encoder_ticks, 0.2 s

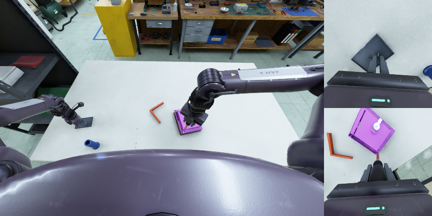R joints 96 44 -110 128 -74 -5 30, 342 -141 220, -1 1 -100, -60 -80 0, 34. L joints 71 63 -122 59 -43 15 -125, 413 566 25, 0 0 -100, -63 -77 0, 9. Torso joints 821. Base. Head 0 60. Camera 123 2 755, 50 0 -87, 0 -100 0
3142,2543,799,3502,1203,1988,2387,34,2861,2768,662,2714,1561,2220,629,9,821,0,0,2048,2048,2731

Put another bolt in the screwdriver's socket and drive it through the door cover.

3143,2543,799,3503,1203,1988,2388,0,2847,2755,659,2696,1574,2229,620,9,822,0,0,2048,2048,2732
